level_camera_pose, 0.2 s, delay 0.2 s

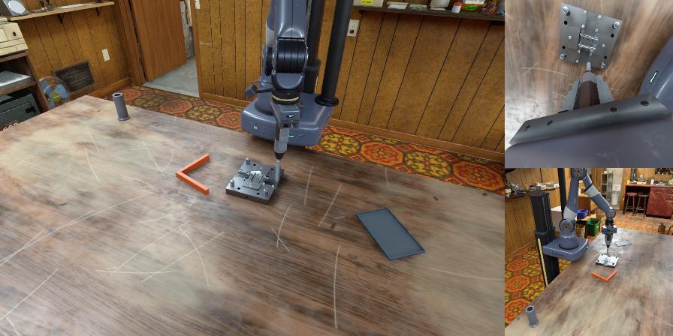R 83 407 660, -1 100 1, -15 -1 99, 29. Base. Camera 1318, 1 60 80, 100 -2 0
R521602415499600501485499599029 B500500500

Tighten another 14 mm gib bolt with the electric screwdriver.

R521602415500600500485500599000
